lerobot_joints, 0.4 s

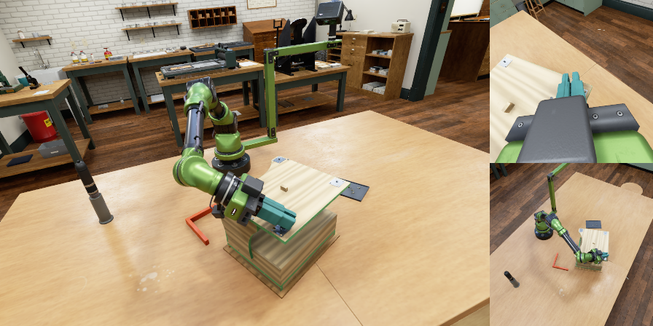R joints 28 47 11 64 36 79 -124, 610 -50 983, 49 73 -47, 83 -56 -1, 6. Camera 957 -238 1350, -83 26 -50, 35 93 -9
{"j1.pos": 28.3, "j2.pos": 46.8, "j3.pos": 10.5, "j4.pos": 64.3, "j5.pos": 36.3, "j6.pos": 78.9, "j7.pos": -123.7, "grip.pos": 6}

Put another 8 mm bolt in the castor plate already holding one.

{"j1.pos": 28.3, "j2.pos": 47.0, "j3.pos": 10.6, "j4.pos": 64.4, "j5.pos": 36.3, "j6.pos": 78.8, "j7.pos": -123.9, "grip.pos": 0}
